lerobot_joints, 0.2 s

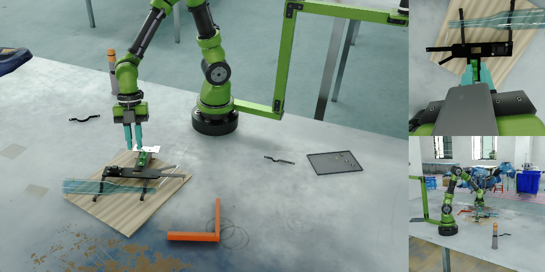R joints 54 12 27 126 9 41 -81, 338 -115 104, 27 17 -95, 47 -88 -3, 17. Camera 1054 430 787, -73 -33 -60, -41 91 0
{"j1.pos": 53.7, "j2.pos": 11.7, "j3.pos": 27.0, "j4.pos": 126.1, "j5.pos": 8.5, "j6.pos": 40.8, "j7.pos": -80.9, "grip.pos": 18}

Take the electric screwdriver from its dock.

{"j1.pos": 55.5, "j2.pos": 6.6, "j3.pos": 22.8, "j4.pos": 123.9, "j5.pos": 3.7, "j6.pos": 50.1, "j7.pos": -75.2, "grip.pos": 26}
